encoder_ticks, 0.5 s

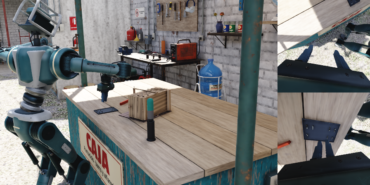R joints 75 55 -91 118 -99 71 158, 391 -168 82, 2 21 -98, -100 9 0, 12. L joints 104 82 -88 114 -70 87 -36, 392 324 274, 11 -32 -94, -94 -34 0, 69. Torso joints 366. Base. Camera -1024 -1475 599, 79 56 -24, 57 -82 -3
2907,2669,1007,3385,921,2850,3846,12,3233,2976,1042,3342,1252,3043,1641,69,366,0,0,2048

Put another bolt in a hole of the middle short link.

2655,2663,1210,3428,768,2825,4009,12,3230,2977,1039,3344,1250,3038,1639,69,369,0,0,2048
